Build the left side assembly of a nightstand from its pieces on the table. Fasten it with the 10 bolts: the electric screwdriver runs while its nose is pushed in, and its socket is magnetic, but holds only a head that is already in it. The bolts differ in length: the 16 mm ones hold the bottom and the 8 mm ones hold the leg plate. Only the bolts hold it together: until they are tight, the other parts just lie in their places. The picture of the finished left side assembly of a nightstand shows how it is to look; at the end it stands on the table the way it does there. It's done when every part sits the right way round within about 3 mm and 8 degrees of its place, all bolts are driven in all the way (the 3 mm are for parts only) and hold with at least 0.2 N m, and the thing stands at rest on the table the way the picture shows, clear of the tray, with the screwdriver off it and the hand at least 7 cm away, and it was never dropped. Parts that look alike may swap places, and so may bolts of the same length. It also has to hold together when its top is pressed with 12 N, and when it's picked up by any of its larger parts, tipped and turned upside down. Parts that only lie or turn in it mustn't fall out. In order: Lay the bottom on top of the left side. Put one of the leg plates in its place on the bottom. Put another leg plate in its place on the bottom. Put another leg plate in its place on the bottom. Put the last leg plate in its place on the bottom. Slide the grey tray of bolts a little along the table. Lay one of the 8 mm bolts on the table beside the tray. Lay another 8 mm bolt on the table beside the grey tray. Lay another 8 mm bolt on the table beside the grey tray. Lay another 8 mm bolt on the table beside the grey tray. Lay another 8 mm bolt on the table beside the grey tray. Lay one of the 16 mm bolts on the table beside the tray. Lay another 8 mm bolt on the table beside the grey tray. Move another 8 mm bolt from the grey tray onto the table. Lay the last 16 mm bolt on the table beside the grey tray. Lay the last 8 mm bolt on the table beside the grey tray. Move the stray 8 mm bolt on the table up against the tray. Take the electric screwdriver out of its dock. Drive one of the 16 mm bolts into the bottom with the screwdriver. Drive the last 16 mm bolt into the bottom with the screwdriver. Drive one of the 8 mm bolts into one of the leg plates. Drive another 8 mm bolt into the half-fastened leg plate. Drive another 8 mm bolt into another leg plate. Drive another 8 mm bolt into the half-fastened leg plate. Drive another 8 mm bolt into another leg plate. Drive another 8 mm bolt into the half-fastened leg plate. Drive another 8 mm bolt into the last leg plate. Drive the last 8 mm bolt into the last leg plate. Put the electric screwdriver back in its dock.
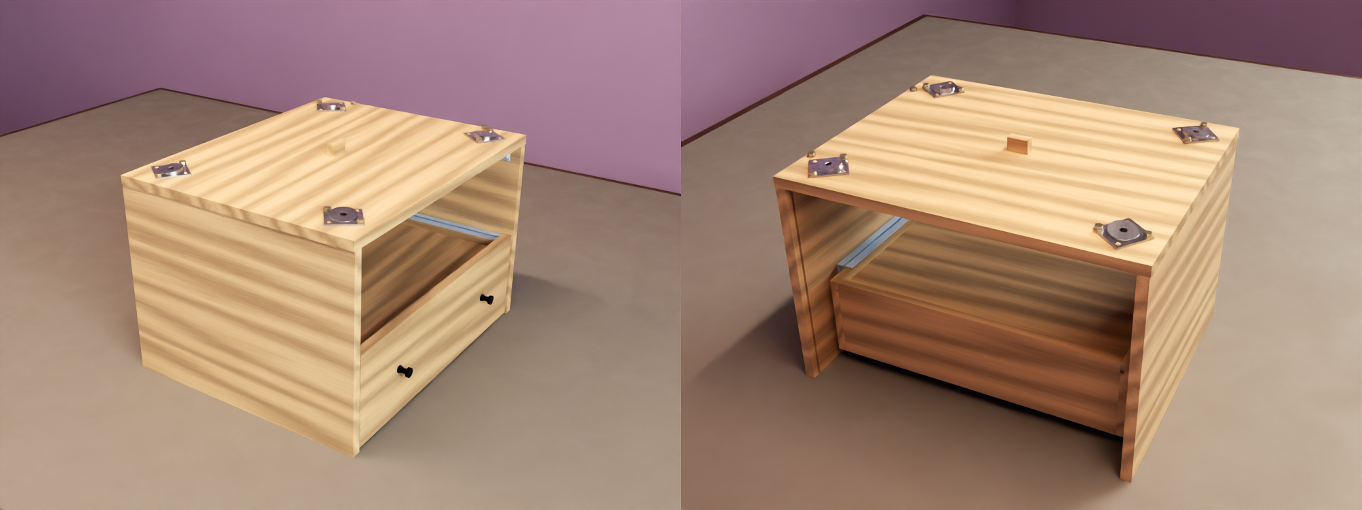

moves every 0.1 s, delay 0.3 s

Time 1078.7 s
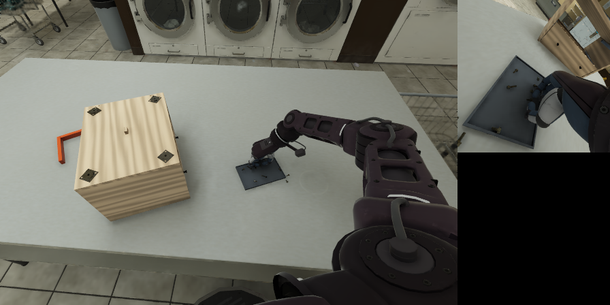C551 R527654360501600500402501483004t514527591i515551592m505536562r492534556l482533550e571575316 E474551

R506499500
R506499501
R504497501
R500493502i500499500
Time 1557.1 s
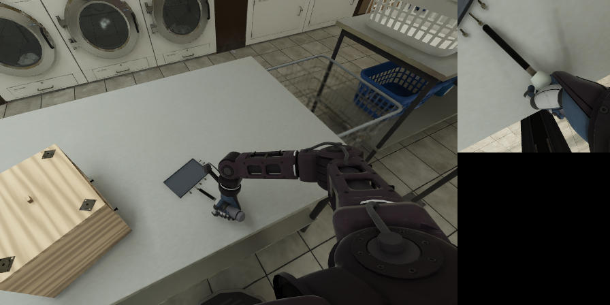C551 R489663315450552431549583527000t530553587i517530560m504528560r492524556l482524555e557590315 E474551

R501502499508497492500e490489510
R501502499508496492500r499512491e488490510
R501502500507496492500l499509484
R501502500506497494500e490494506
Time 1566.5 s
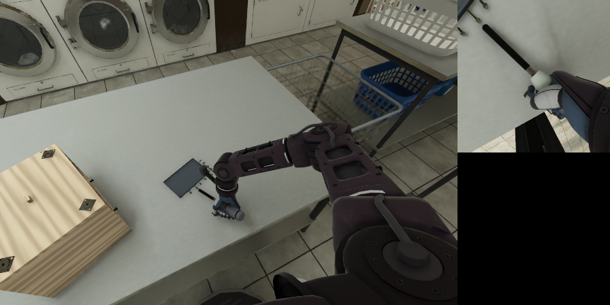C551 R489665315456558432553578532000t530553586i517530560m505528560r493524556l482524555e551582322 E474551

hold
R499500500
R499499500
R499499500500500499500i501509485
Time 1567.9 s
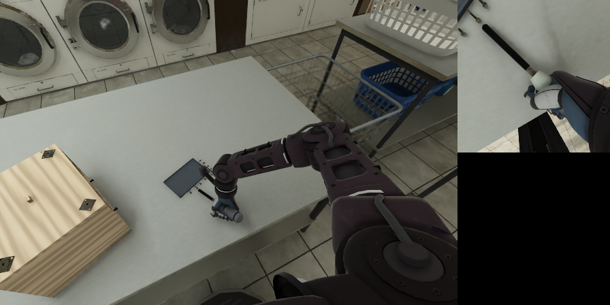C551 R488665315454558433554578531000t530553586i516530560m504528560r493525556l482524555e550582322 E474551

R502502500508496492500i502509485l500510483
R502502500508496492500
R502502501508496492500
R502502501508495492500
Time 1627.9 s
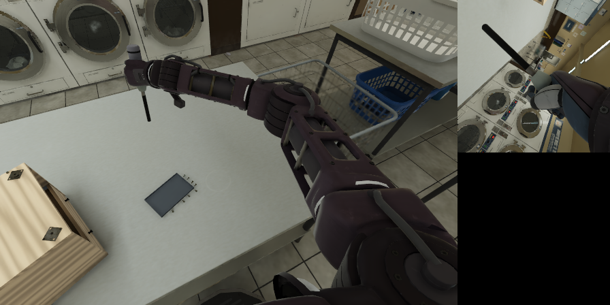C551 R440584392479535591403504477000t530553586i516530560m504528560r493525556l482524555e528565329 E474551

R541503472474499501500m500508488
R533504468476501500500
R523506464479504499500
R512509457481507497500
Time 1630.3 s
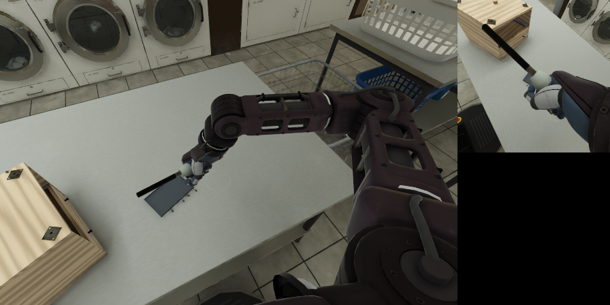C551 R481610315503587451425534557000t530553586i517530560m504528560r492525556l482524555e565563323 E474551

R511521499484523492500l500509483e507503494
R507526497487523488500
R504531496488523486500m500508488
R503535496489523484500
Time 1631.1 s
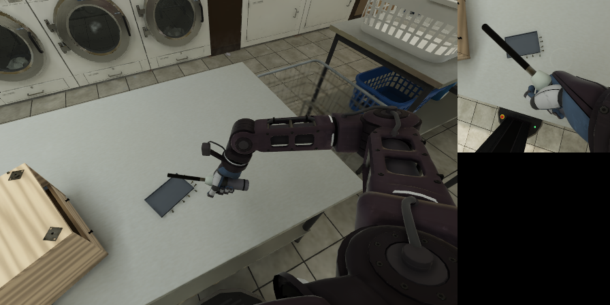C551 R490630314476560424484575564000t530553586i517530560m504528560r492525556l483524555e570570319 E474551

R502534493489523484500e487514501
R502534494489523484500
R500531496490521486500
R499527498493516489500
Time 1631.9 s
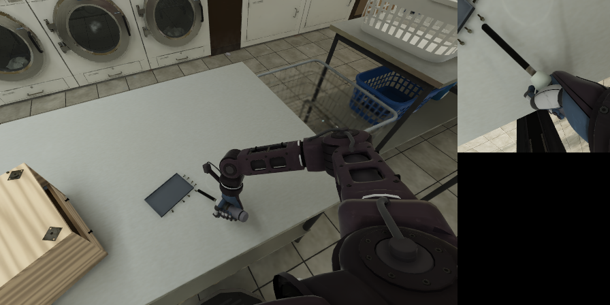C551 R490658311452551429549583527000t530553586i516530560m504528560r493525556l482524555e559583319 E474551

hold
Rm500508488l500510484
hold
hold
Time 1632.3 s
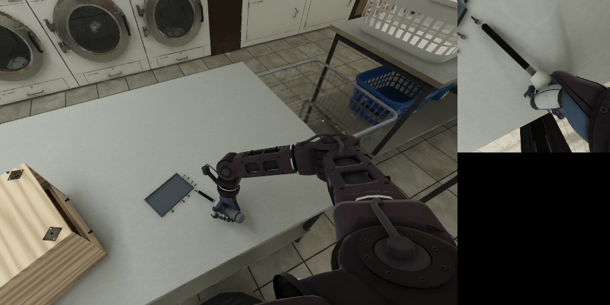C551 R488662313451551430550583525000t530553586i516530560m505528560r493525556l482524555e555586318 E474551

hold
hold
Rm499508488
hold
hold
hold
hold
Rr499511490
hold
Rm500508488
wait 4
Ri502509485
hold
hold
Rr498511491
hold
Rm501508488
hold
R500500499501499498500
R500501499503498496500
R500503500506497495500
R500503500507496494500m500508488
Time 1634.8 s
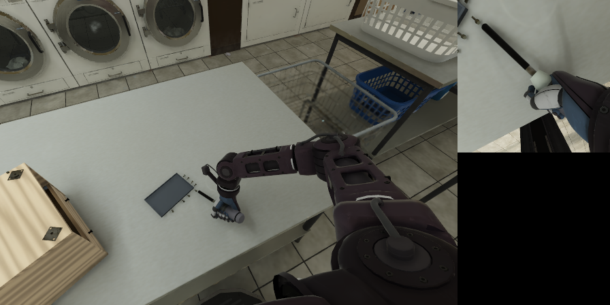C551 R488662313451552430550583526000t530553586i517530560m505528560r492525556l482524555e555586318 E474551

R501503500507496494500
R501503500507496494500
R500504500507497494500l500509484
R500503500505498496500m499508488r499511491
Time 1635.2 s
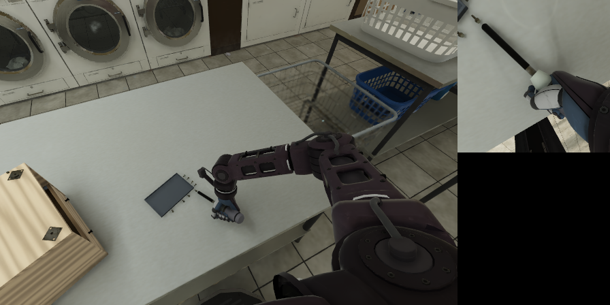C551 R489664313458560432555577534000t530553586i517530560m505528560r492525556l482524555e553586319 E474551

R500502500504498497500
R500501500
R499501500
R499502500i501509485
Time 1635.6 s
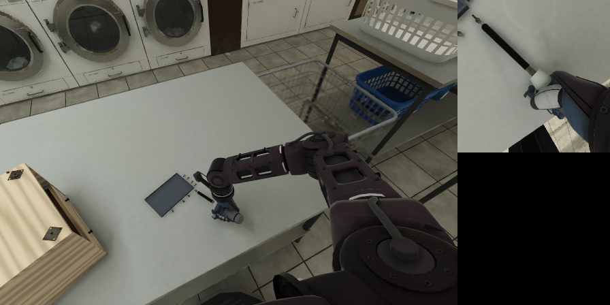C551 R490666314465568435558570542000t530553586i517530560m505528560r492525556l482524555e550586320 E474551

R500502499
R500498499
hold
hold
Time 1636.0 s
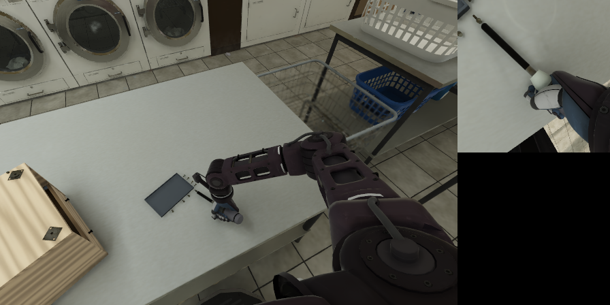C551 R489667314466569436558569543000t530553586i516530560m504528560r493525556l482524555e549586320 E474551

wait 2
Rm500508488
hold
Rl499509483
hold
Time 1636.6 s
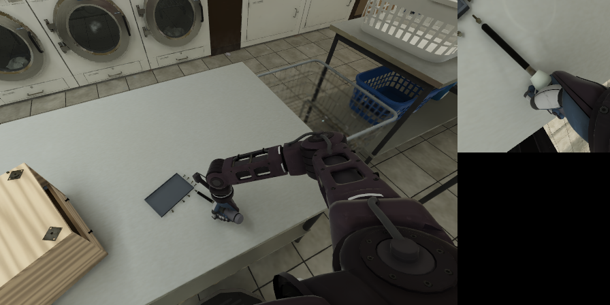C551 R490666314466569436558569543000t530553586i516530560m504528560r493525556l482524555e549586320 E474551

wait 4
Rr499511490
hold
R498499499502500498500l500509483
R497499500504501497500e493497504
R496500501503500497500
R497500501m501508488e493495504
R497500501
hold
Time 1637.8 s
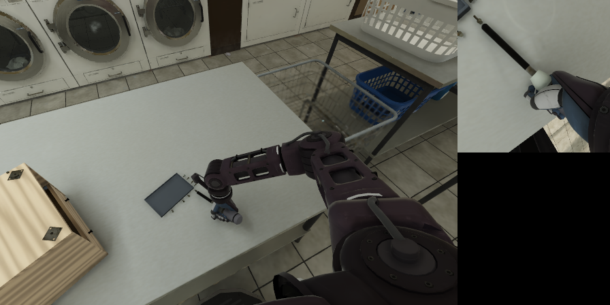C551 R489666314467571438560567544000t530553586i516530560m504528560r493525556l482524555e548586320 E474551

R498499500
R498499501
R498499501m500508488
R498499501r498511491l501510483
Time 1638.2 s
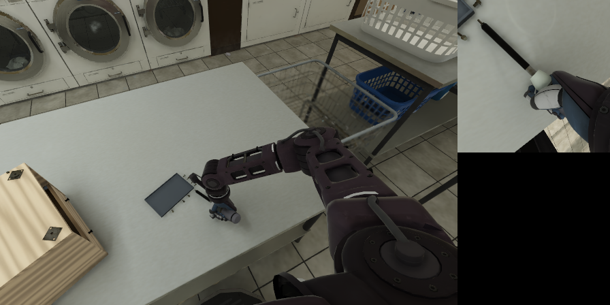C551 R488667315468572438560566545000t530553586i516530560m505528560r493525556l482524555e546585321 E474551

R498499501
R498499501m499508488
R498499501r499511491
R498499501
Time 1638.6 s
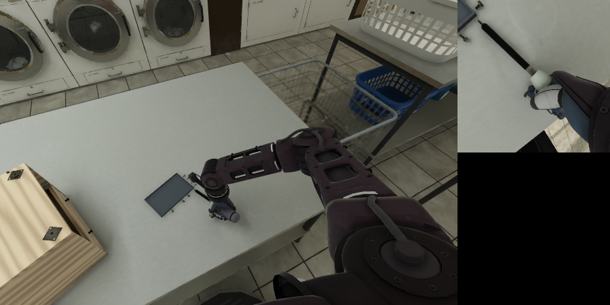C551 R487667315468572438560566545000t530553586i516530560m505528560r493525556l482524555e545585322 E474551

hold
Rl500509484
hold
Rl499509484
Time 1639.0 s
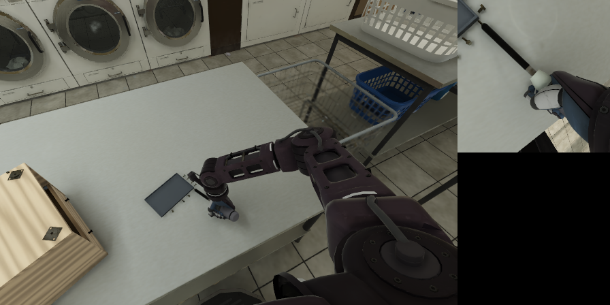C551 R487667316469572438560566545000t530553586i516530560m504528560r493525556l483524555e545585322 E474551

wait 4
R499499499i502509485
hold
R499499500m500508488
hold
hold
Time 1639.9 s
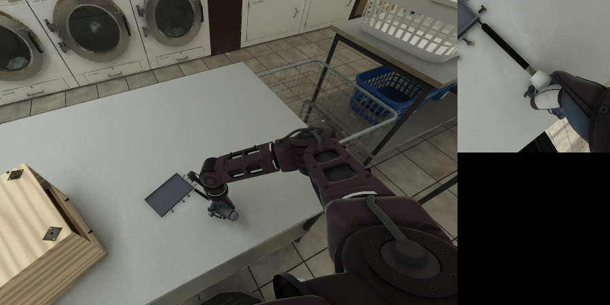C551 R487667316469572438560566545000t530553586i517530560m504528560r493525556l482524555e544585322 E474551

hold
hold
hold
hold
hold
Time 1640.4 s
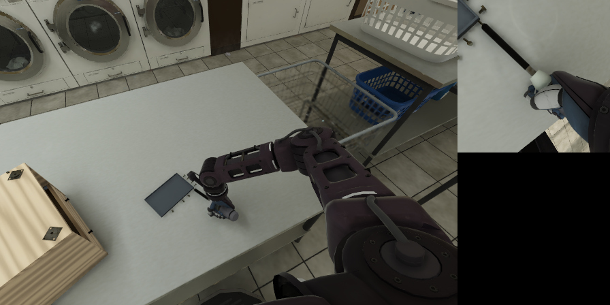C551 R487667316468572438560566545000t530553586i517530560m504528560r493525556l482524555e544585322 E474551

hold
R499500500502500498500
R500501500504498496500e491493505
R500501500506497494500e486489507
R501501501507496493500m501508488e484489507
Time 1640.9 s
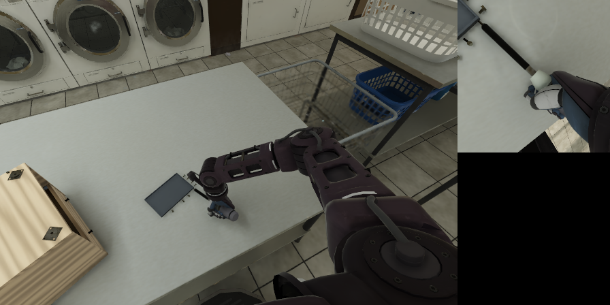C551 R487667316468572438560566545000t530553586i517530560m504528560r493525556l482524555e544585322 E474551

R501502501507496493500l500510484e484491506
R501502502507496493500
R501501502506495493500i501509485e484492504
R502501502506495493500e482491504
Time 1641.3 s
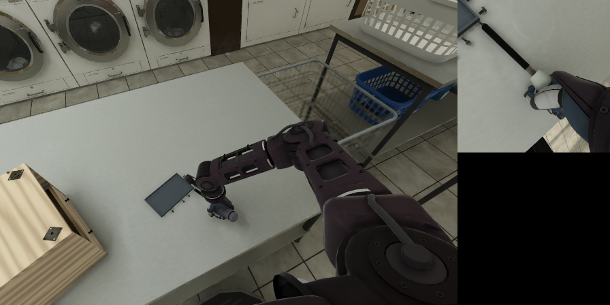C551 R487668317475578443563558552000t530553586i517530560m505528560r493525556l482524555e540582324 E474551

R501501501506496494500m500508488
R500500500
R499499500501499498500m499508488
R499498500
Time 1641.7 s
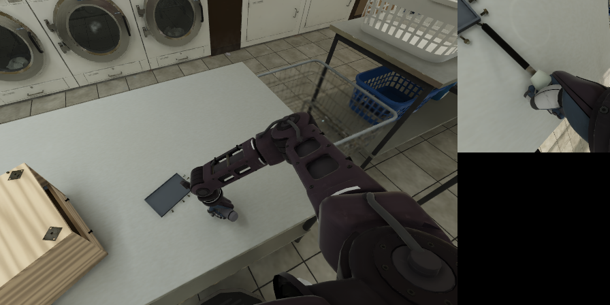C551 R489669318486585449565547560000t530553586i516530560m505528560r493525556l482524555e533579326 E474551

hold
R499498500
R499498499
R501498498
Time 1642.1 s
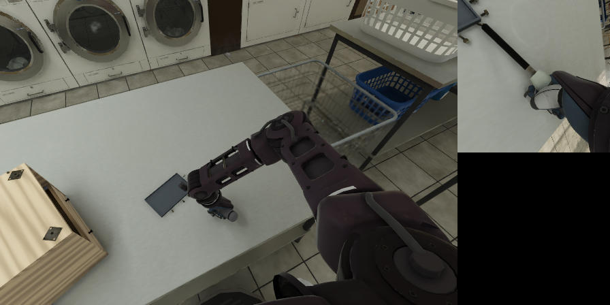C551 R489669318489587452565543563000t530553586i516530560m505528560r493525556l482524555e532578326 E474551

R503499496
R504498495
R504498494
hold
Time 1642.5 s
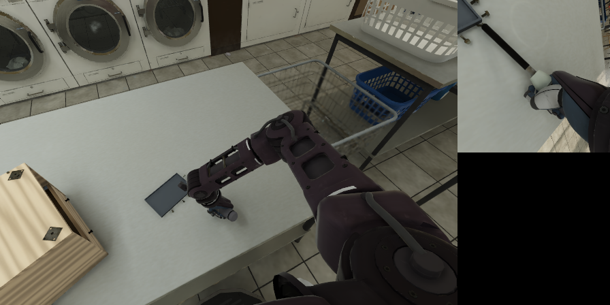C551 R489669318489587452565543563000t530553586i516530560m504528560r493525556l482524555e532578326 E474551

hold
hold
hold
Rl500509483
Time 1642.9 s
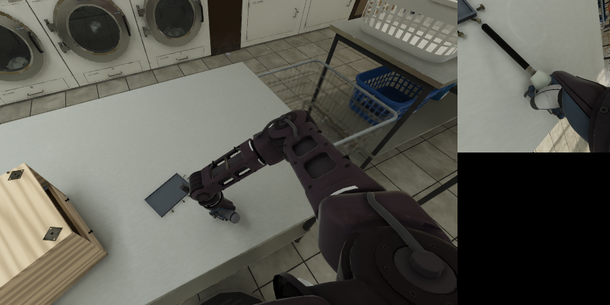C551 R491668317490587452565543563000t530553586i516530560m504528560r493525556l482524555e533578326 E474551

hold
hold
hold
hold
hold
Rm500508488
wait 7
Rl499509484
hold
hold
hold
hold
Rr498511490
hold
Rl500509484
hold
hold
hold
hold
hold
Rr499511491
hold
hold
hold
Rl501510483
Ri502509485
hold
hold
hold
hold
Rl499509483
hold
hold
hold
R501499501500499500500
R503499503500496500500
R504499505501495500500
R504500507
R503501507
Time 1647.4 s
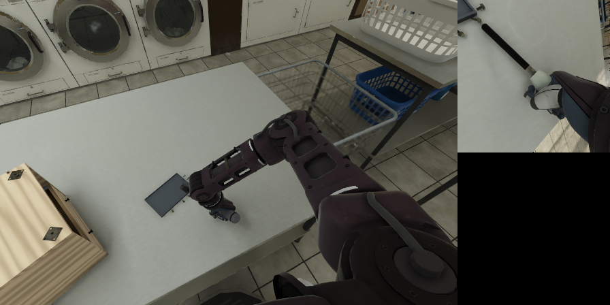C551 R491668317490587451565543563000t530553586i517530560m505528560r493525556l482524555e533578326 E474551

R502501507m501508488
R500500506
R497499504
R495499502
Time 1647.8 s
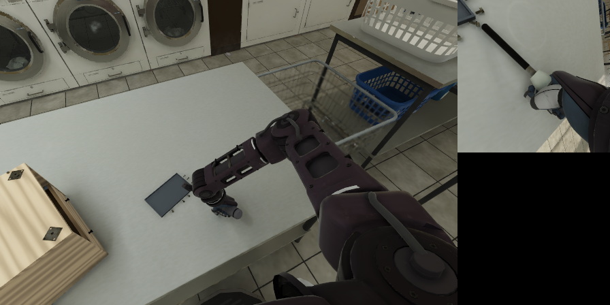C551 R492669320492587451562543566000t530553586i517530560m505528560r493525556l482524555e534578326 E474551

R495499502m500508488
R496499501i501509485
R497499499
R498499497m499508488
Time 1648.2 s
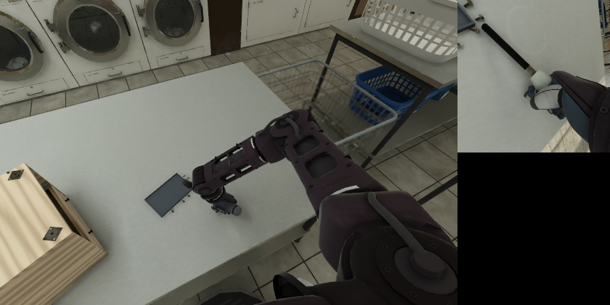C551 R492669322492587451562543566000t530553586i517530560m505528560r493525556l482524555e534578326 E474551

R499499495
R499499495
R500499495
R499498496
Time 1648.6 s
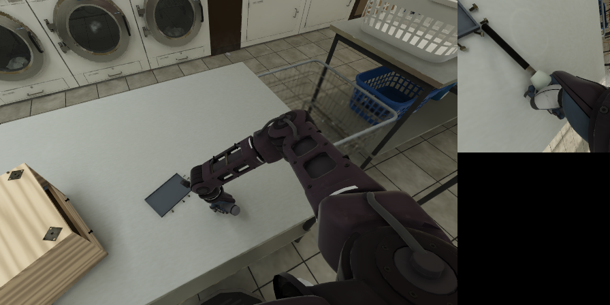C551 R491669322492587451562543566000t530553586i516530560m505528560r493525556l482524555e533578326 E474551

R499498496r499511491l500510483
R499499497
R499499497500500500500
R500499497e499497501
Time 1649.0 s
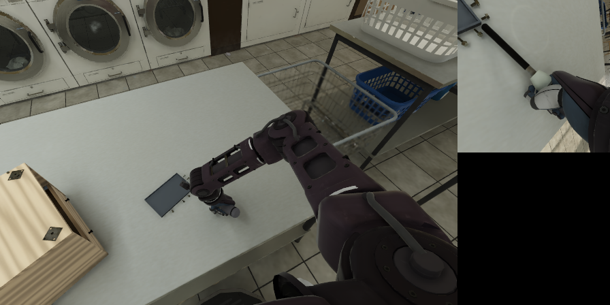C551 R490669320492587451562543566000t530553586i516530560m504528560r492525556l482524555e533578326 E474551

R503499496
R504499495
R505499494
R502499493
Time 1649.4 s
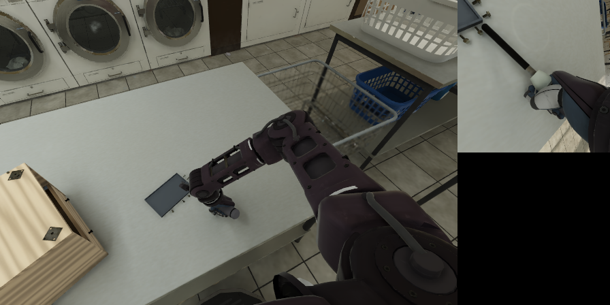C551 R490669319492587451562543566000t530553586i516530560m504528560r493525556l482524555e532578326 E474551

R498498492
R496498493
R497499496
hold
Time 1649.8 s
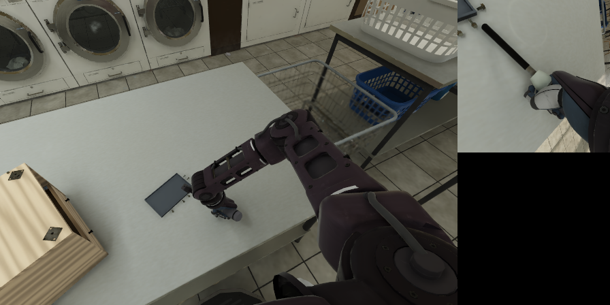C551 R492669317492587451562543566000t530553586i516530560m504528560r493525556l482524555e534578326 E474551

Rm500508488
hold
hold
hold
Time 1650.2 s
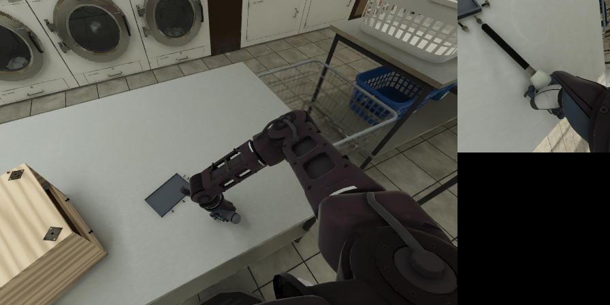C551 R491669316492587451562543566000t530553586i516530560m504528560r493525556l482524555e533578326 E474551

Rl500509484
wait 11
R498499499500501500500
R496499498500502500500
R495499499501502500500
R496500500501502500500r498511490
R497500501
R497500501
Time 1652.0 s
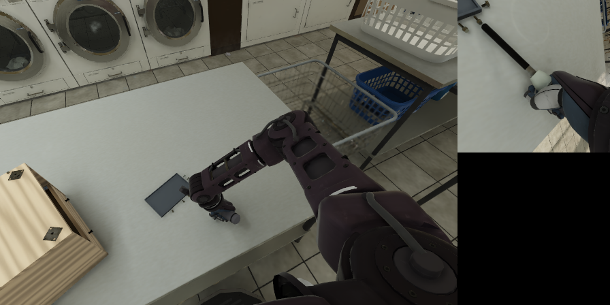C551 R490669316491587451563543565000t530553586i516530560m505528560r493525556l482524555e533578326 E474551

R497500501
R497499501
hold
R499499500
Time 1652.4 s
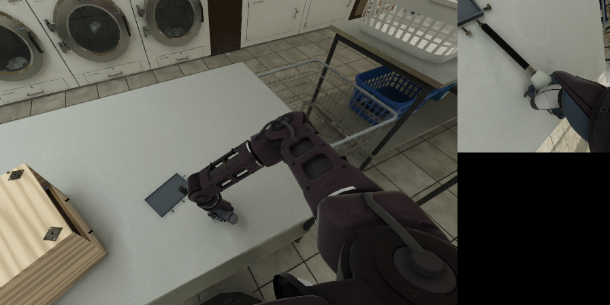C551 R489669316490587452564543564000t530553586i516530560m505528560r492525556l482524555e532579325 E474551

Rm501508488r499511491
hold
Rl499509484
hold
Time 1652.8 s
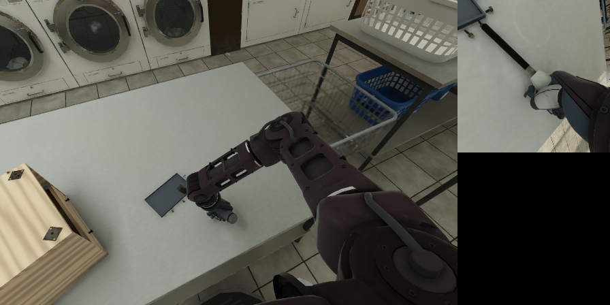C551 R488669317490587452564543564000t530553586i516530560m505528560r492525556l482524555e531579326 E474551

hold
Rm500508488
R499499500499500500500
R498498499496502502500
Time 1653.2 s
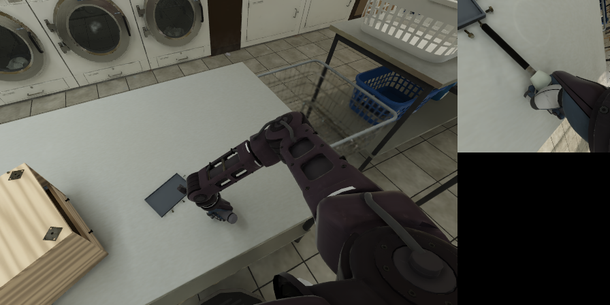C551 R488669317490587452564543564000t530553586i516530560m505528560r492525556l482524555e531579325 E474551

R496497499493504505500
R496497499492504507500m499508488l500509483
R496497499492504507500
R496497498492505507500
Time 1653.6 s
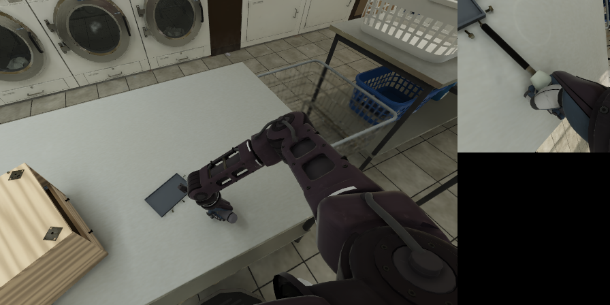C551 R488669316487585449564547561000t530553586i516530560m505528560r492525556l482524555e532579326 E474551

R496497498492505507500
R497497499492504508500
R497497499492504507500
hold
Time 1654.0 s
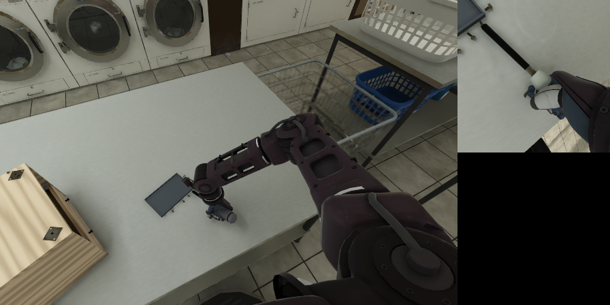C551 R486668315475577441562560551000t530553586i516530560m504528560r492525556l482524555e537579325 E474551

hold
R500499499500500500500l501510483
R500498499
R499497499
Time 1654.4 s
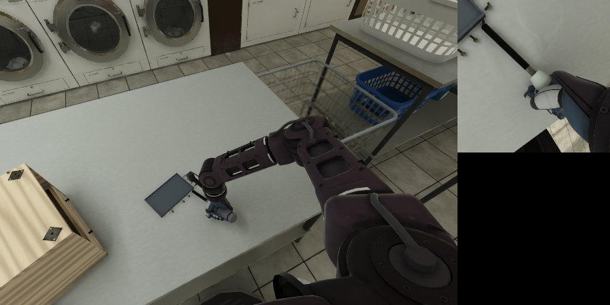C551 R485667315466569436559568543000t530553586i516530560m504528560r492525556l482524555e541580324 E474551

R499497499i502509484m500508488
R501498498
R502499497
R504499495l500509483
R505498494e504496502
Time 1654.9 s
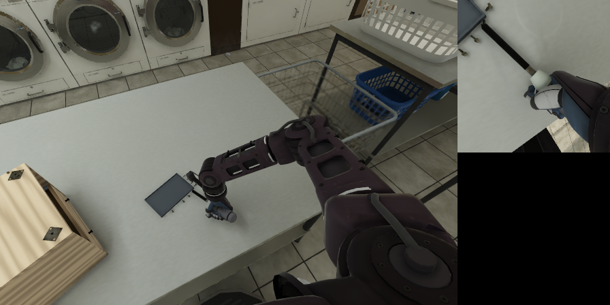C551 R485666315466569436558569543000t530553586i517530560m504528560r493525556l483524555e541580324 E474551

hold
Rl499509484
hold
hold
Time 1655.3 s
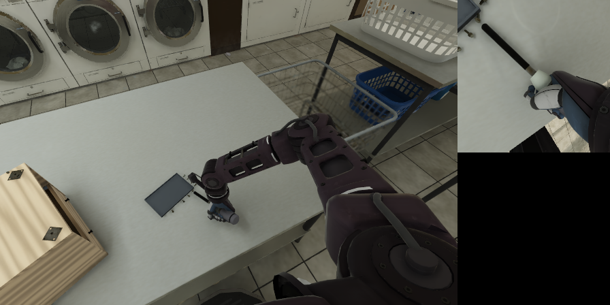C551 R487666313466569436558569543000t530553586i517530560m504528560r493525556l483524555e543579325 E474551

hold
hold
hold
Ri501509485m501508488
hold
hold
hold
Rl500509483
Rm500508488
hold
hold
Rm499508488
hold
hold
hold
hold
hold
Rl501510483
hold
Rr499511491
hold
hold
hold
Rm500508488l500509483
hold
Rl499509484
hold
hold
hold
hold
Ri502509485r499511490
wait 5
Rm501508488
hold
hold
Rr498511491
hold
R500497499m500508488
R500495499
R501494501m499508488
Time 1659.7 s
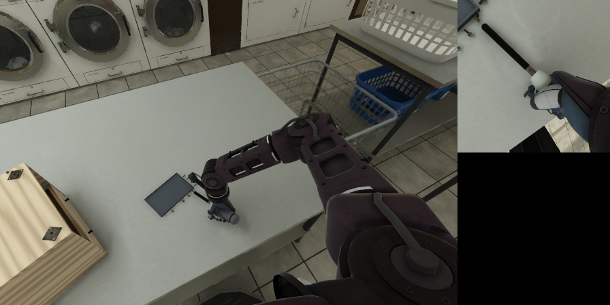C551 R487665313466569436558569543000t530553586i517530560m505528560r493525556l482524555e543578325 E474551

R502497503
R502499504i501509485
Rl500509483
hold
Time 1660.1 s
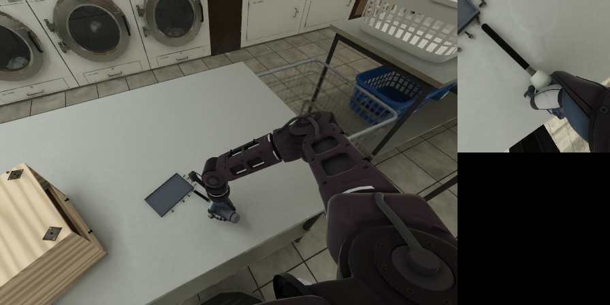C551 R487664314466569436558569543000t530553586i517530560m505528560r492525556l482524555e543578325 E474551

R500499499
hold
hold
hold
hold
hold
hold
Rr499511491
Rl501510483
hold
hold
hold
hold
hold
Rm500508488l500509483
hold
Rl499509484
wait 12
Rr498511491
hold
hold
hold
hold
Rm501508488
hold
Rr499511491
hold
hold
Rm500508488l500509483
hold
hold
Rm499508488
R499500498
R496500496
R495501495
R496503496
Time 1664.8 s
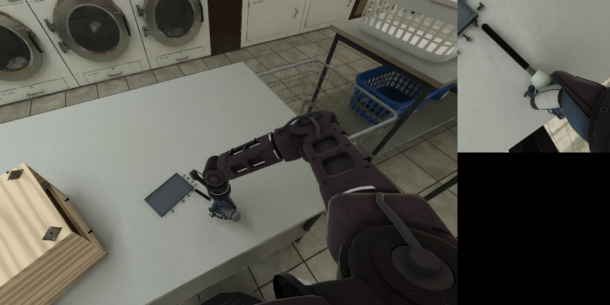C551 R488664315466569436558569543000t530553586i516530560m505528560r493525556l482524555e544577325 E474551

R498504498
hold
Rl501510483
hold
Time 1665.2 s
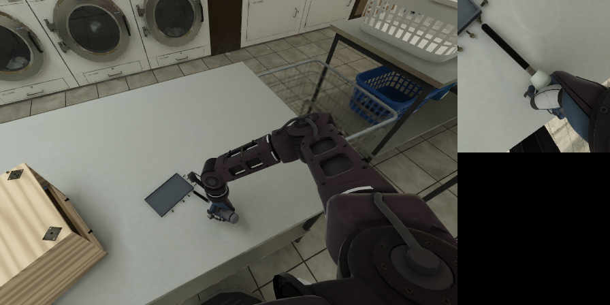C551 R486665313466569436558569543000t530553586i516530560m504528560r493525556l482524555e542578325 E474551

hold
hold
hold
Rm500508488l500509483
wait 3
Ri502509484l499509484
R500499499500499500500
R500500499500497500500
R499500498
R496500497
